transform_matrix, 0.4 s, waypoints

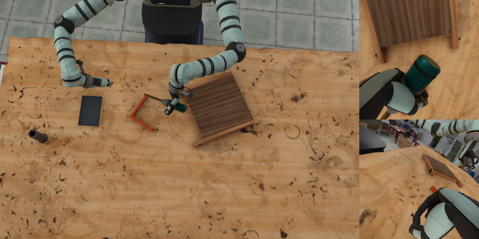R 551 -286 46, -23 5 -97, 12 99 3, 0, tips 15 32 91, 16 43 92, 5 36 58. L 710 18 159, 81 -45 -38, 33 -18 93, 0, tips 13 -36 102, 19 -42 104, 4 -35 99. Base. Camera 1075 80 1466, -25 -1 -97, -5 100 1
right matrix: -0.965 0.122 -0.232 0.551 0.112 0.992 0.054 -0.286 0.237 0.026 -0.971 0.046; gripper: 0.000; thumb: 0.015 0.032 0.091; index: 0.016 0.043 0.092; middle: 0.005 0.036 0.058
left matrix: 0.484 0.333 0.810 0.710 0.875 -0.182 -0.448 0.018 -0.002 0.925 -0.379 0.159; gripper: 0.000; thumb: 0.013 -0.036 0.102; index: 0.019 -0.042 0.104; middle: 0.004 -0.035 0.099
base: 0.000 0.000 0.000

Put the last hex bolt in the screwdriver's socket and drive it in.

right matrix: -0.884 0.385 -0.263 0.562 0.347 0.920 0.181 -0.270 0.312 0.069 -0.948 0.058; thumb: 0.015 0.034 0.090; index: 0.016 0.041 0.090
left matrix: 0.483 0.326 0.813 0.729 0.876 -0.182 -0.448 0.008 0.002 0.928 -0.373 0.147; thumb: 0.011 -0.054 0.094; index: 0.017 -0.035 0.101; middle: 0.002 -0.022 0.087
